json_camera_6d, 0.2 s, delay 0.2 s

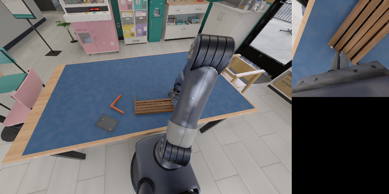R 219 49 770, -4 69 72, -87 -37 31, 6. Base. Camera 687, 0 -60 -80
{"arm": {"position": [0.219, 0.049, 0.770], "rotation": [-0.487, 0.616, -0.620, -0.873, -0.374, 0.314], "gripper": 0.006}, "base": [0.000, 0.000, 0.000]}

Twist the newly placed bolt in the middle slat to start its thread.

{"arm": {"position": [0.218, 0.051, 0.770], "rotation": [-0.488, 0.651, -0.581, -0.872, -0.380, 0.307], "gripper": 0.003}, "base": [0.000, 0.000, 0.000]}
